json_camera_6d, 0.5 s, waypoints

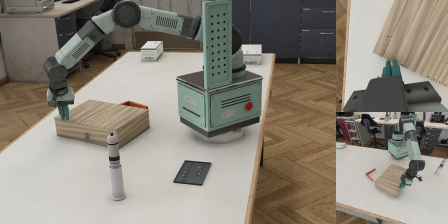R -404 15 1833, 2 76 65, 99 -8 6, 6. Camera 772, -5 -93 -37
{"arm": {"position": [-0.404, 0.015, 1.833], "rotation": [-0.101, -0.644, 0.758, 0.995, -0.080, 0.064], "gripper": 0.006}}

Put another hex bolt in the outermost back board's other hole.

{"arm": {"position": [-0.404, 0.018, 1.834], "rotation": [-0.101, -0.644, 0.758, 0.995, -0.080, 0.064], "gripper": 0.000}}
